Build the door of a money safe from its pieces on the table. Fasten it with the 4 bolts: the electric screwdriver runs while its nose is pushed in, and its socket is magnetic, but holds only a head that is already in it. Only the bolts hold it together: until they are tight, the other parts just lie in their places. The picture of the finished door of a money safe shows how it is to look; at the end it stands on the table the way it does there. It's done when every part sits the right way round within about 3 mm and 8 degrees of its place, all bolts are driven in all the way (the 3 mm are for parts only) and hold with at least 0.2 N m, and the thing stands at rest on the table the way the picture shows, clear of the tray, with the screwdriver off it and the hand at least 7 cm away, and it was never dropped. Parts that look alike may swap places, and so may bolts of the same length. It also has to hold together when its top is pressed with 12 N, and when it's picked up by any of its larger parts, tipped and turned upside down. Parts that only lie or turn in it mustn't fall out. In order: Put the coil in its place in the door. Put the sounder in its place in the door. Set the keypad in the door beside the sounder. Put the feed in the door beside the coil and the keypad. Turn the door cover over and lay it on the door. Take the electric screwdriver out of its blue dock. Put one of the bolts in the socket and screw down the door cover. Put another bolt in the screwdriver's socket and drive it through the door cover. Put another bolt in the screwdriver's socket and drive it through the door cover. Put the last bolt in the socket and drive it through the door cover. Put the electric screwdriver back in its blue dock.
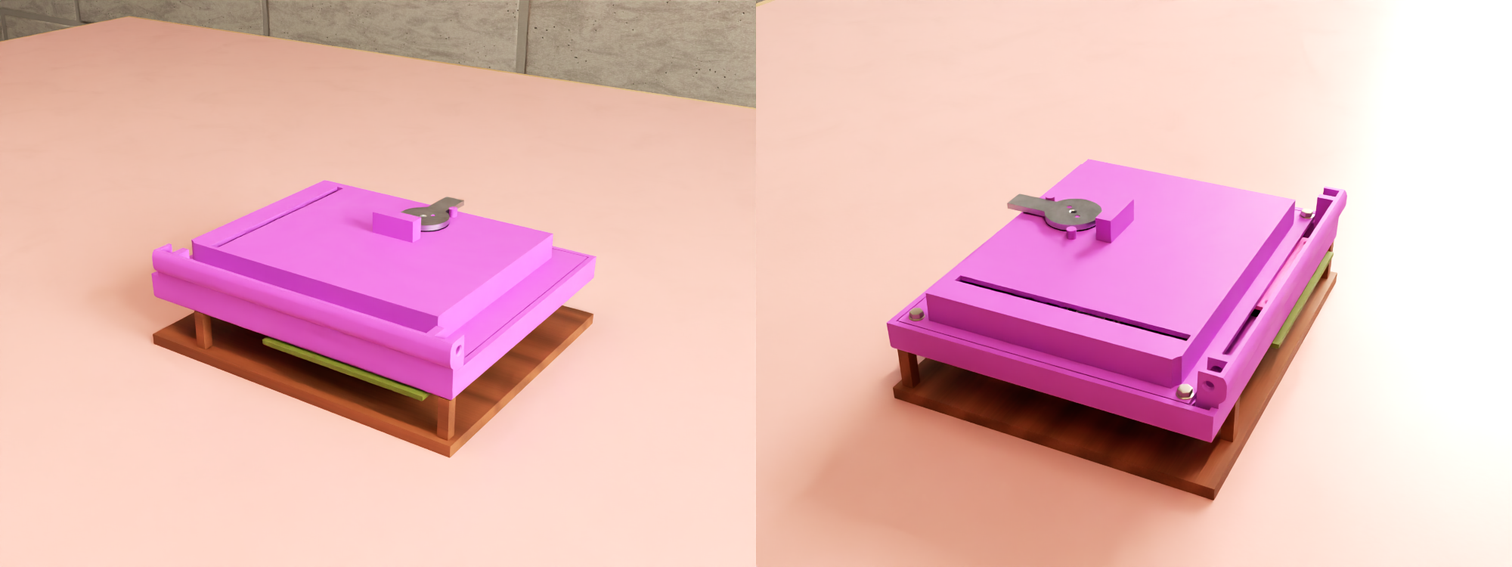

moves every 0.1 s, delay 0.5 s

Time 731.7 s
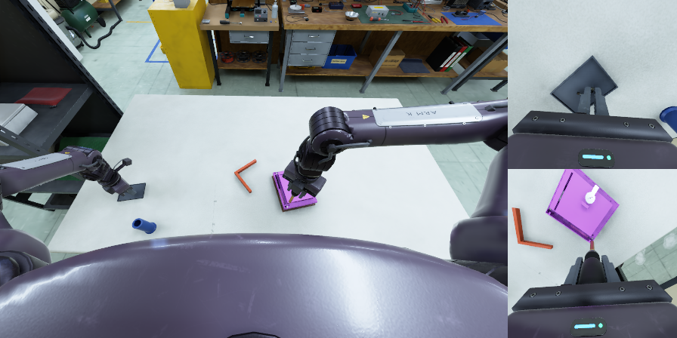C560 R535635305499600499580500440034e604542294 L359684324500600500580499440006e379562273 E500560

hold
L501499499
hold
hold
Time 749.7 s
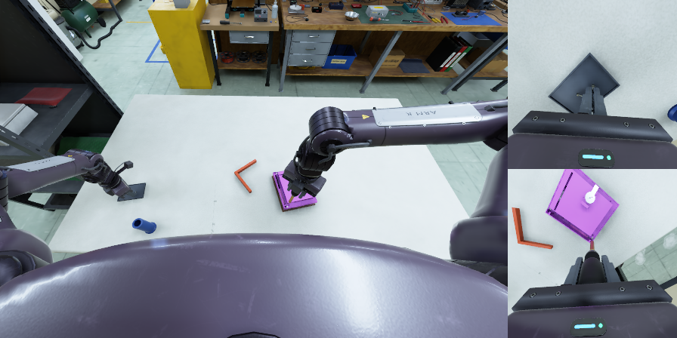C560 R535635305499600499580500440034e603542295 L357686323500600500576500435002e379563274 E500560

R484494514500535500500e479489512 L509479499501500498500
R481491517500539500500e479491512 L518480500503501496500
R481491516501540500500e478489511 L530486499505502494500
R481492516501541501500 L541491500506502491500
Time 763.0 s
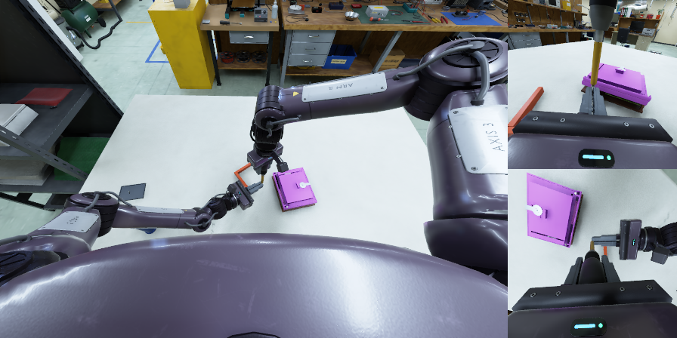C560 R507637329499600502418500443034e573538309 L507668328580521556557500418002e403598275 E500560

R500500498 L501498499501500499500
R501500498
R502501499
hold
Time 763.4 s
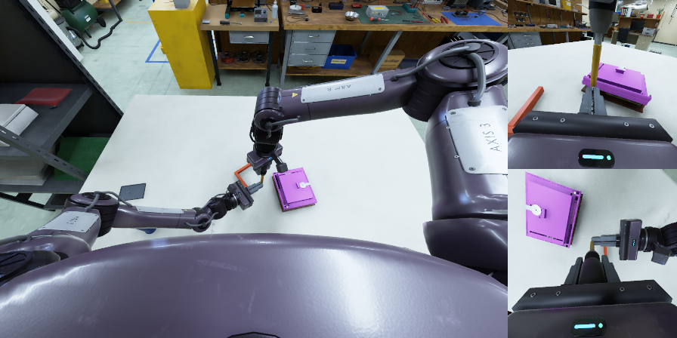C560 R507638329499600502418500443034e573538310 L507669328580522556557500418002e403598275 E500560

R501501500
hold
R500501499
hold
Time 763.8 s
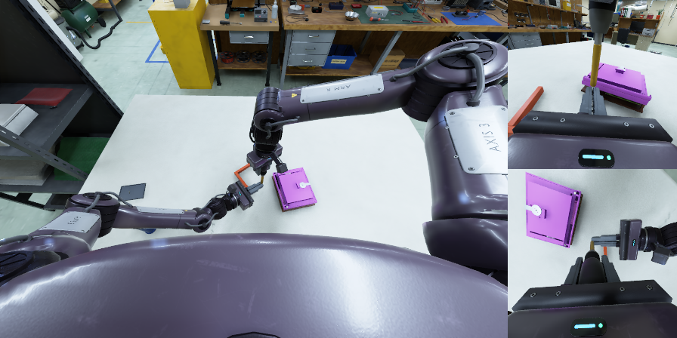C560 R507638328499600502418500443034e574538309 L507669328580521556557500418002e403598275 E500560

hold
L500498499
hold
hold
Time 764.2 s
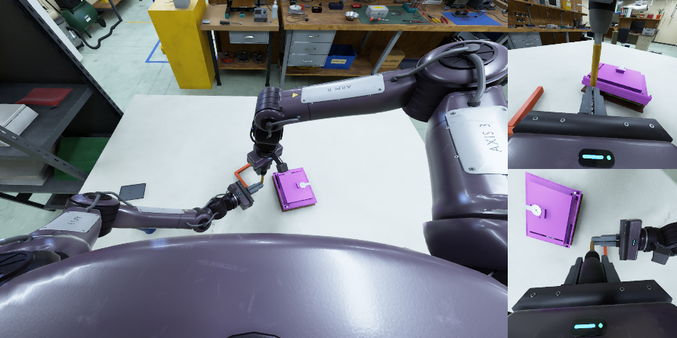C560 R507638329499600502418500443034e573539309 L507669328580521556557500418002e403598275 E500560

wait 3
R501501499501499500500
R501501499501496500500
R501501499500493500500
R501500499500490500500
R501500499501488500500
R500501498501488500500e496495500
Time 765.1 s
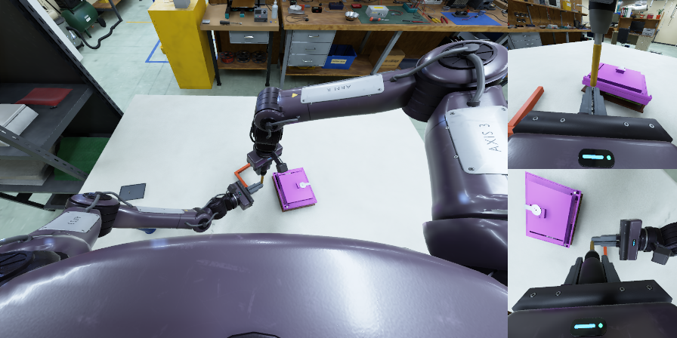C560 R507638329499600502418500443034e573539310 L507669328580521556557501418002e403598275 E500560

R500501499500488500500
R500501499500487500500
R500500499501487500500
R501500498501488500500
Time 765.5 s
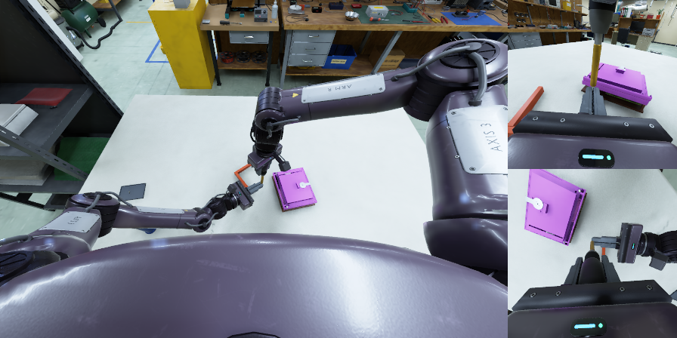C560 R507638329498600502427500432034e574538309 L507669328580521556557500418001e403598275 E500560

R501501499500488500500
R501501499500488500500
R501501499501488500500
R501501499501488500500
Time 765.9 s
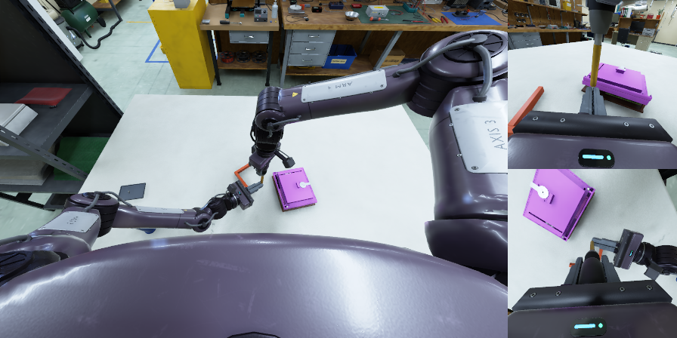C560 R507638328498600502441500419034e573535309 L507668328580521556557501418001e403598275 E500560

R501500499500488500500
R500500499500488500500
R500501499501488500500
R500501499501488500500e495495501
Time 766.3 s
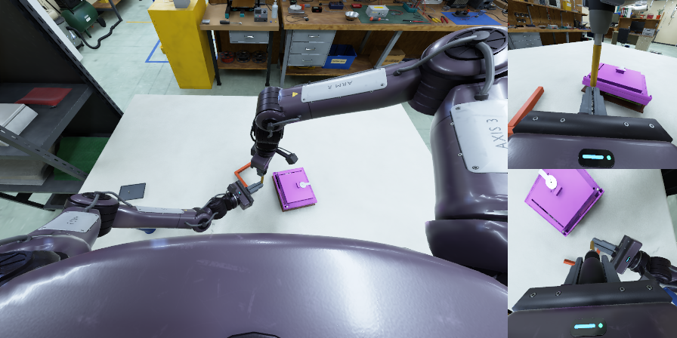C560 R507638328497600501456500410034e572534309 L507668328580521556557500418001e403598275 E500560

R501500499501488500500
R501500499501488500500
R501501498500488500500
R500500499500488500500
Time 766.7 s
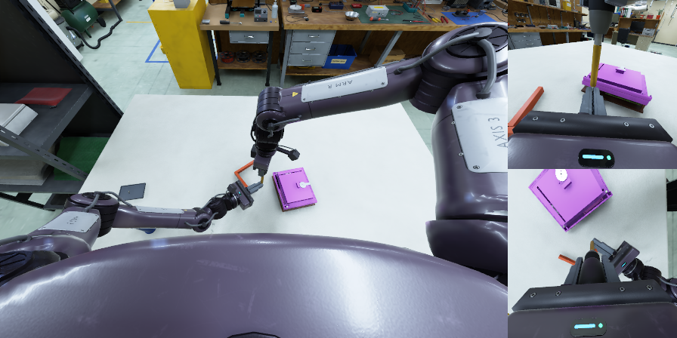C560 R507638328497600501473500404034e572533309 L507668328580521556557501418001e403598275 E500560

R500500499501488500500
R500500499501488500500
R501500499501488500500
R501500499501488500500
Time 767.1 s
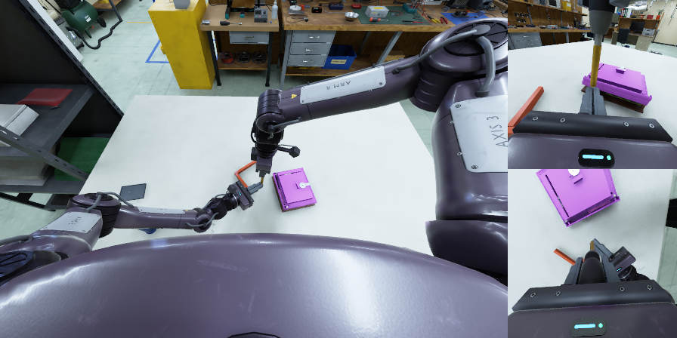C560 R507639328497600500491500400034e571532309 L507669328580521556557500418001e403599275 E500560

R501500499500490500500
R501500499500492500500
R501500499501495500500
hold
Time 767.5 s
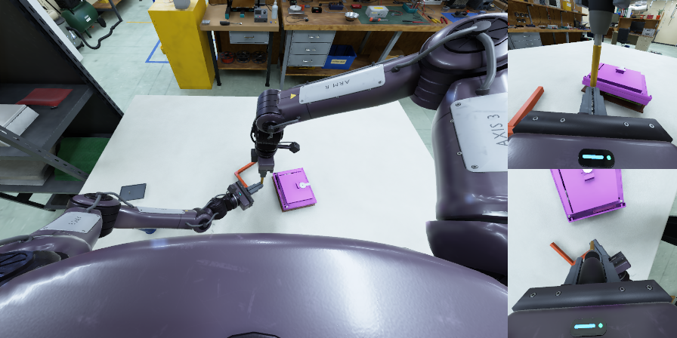C560 R507639328497600500507500400034e570532309 L507669328580521556557500418002e403599275 E500560

hold
hold
hold
hold
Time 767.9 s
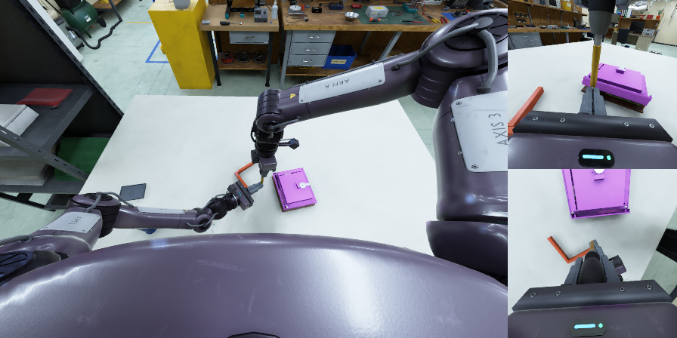C560 R507639328497600499522500402034e570531309 L507669328580521556557500418001e403598275 E500560

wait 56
R500499499
R500498499
R500497499
R501496499
R501496499500510500500e500499499
R500497499500526500500
R500498500500536500500
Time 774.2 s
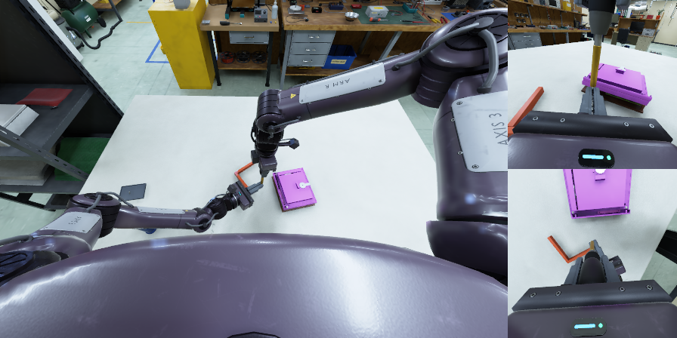C560 R507639328497600500522500402034e570530309 L507669328580521556557500418002e403598275 E500560

R501498500500539500500
R501499500500539500500e503509501
R500499499500538500500
R500499499500538500500
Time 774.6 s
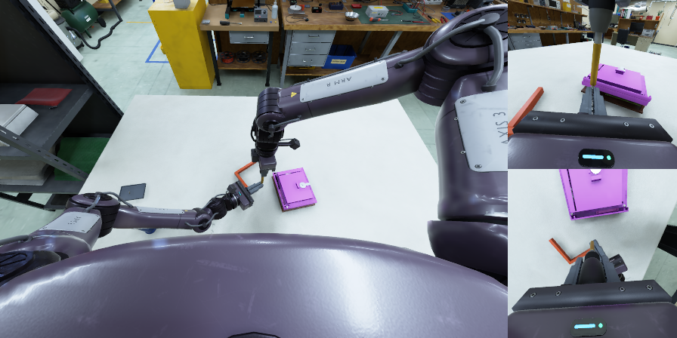C560 R507637328497600500504500400034e570530309 L507668328580520556557500418002e403598275 E500560

R501499499500538500500e502509501
R501500499500528500500
R501501499500513500500
R501502499
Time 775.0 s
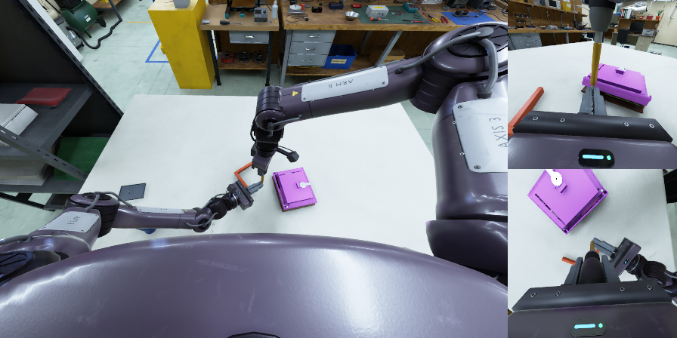C560 R507637329498600502447500415034e572534309 L507668328580520556557500418002e403598275 E500560

hold
R500500499
R500500498
hold
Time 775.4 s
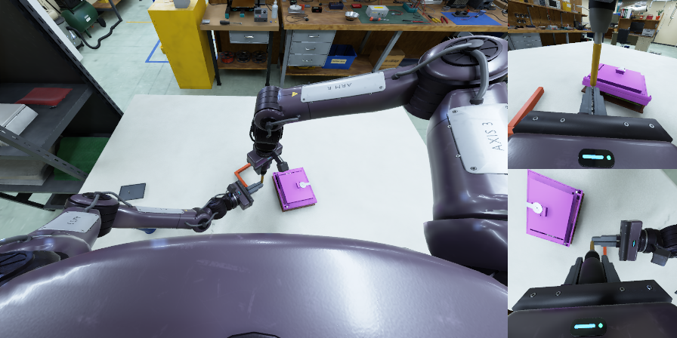C560 R507637329499600502418500442034e573537309 L507668328580520556557501418002e403598275 E500560

R501500498
R502501499
R501501499
hold
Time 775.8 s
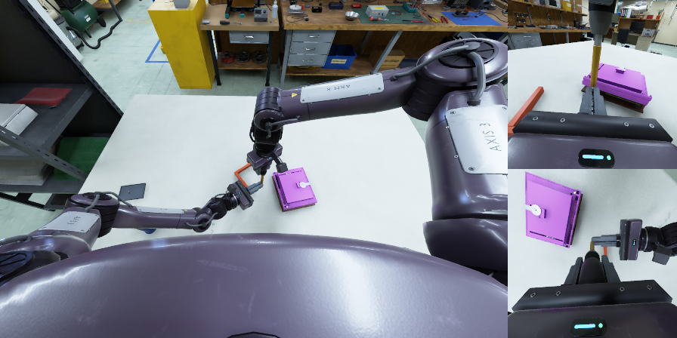C560 R507638329499600502418500443034e573538310 L507668328580521556557500418002e403598275 E500560

hold
hold
hold
hold
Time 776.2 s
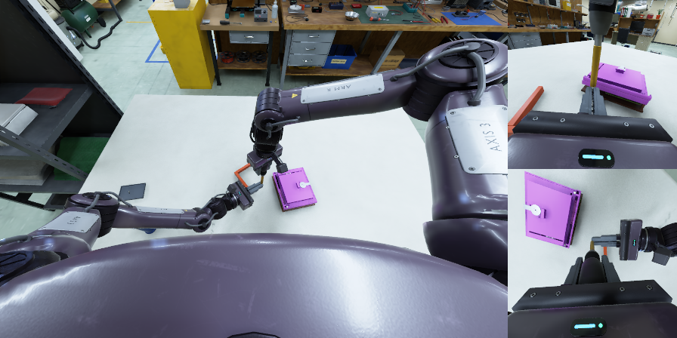C560 R507638329499600502418500443034e573538310 L507669328580521556557500418002e403598275 E500560

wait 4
R501501499500499500500
R501501499500496500500
R501501499501493500500
R501500498501490500500
R501500498500489500500
R500501499500488500500
